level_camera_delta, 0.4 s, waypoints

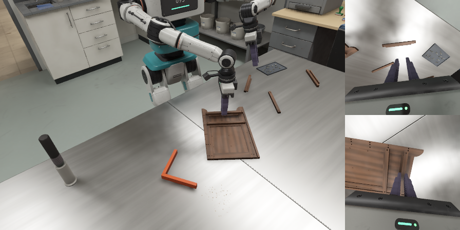R 182 670 812, 1 100 -1, 2 1 100, 11. L 382 570 1071, 24 97 -9, 36 0 93, 25. Base. Camera 703, -5 64 77, 100 8 0

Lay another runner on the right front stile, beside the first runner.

R500505499501500503489 B500500500
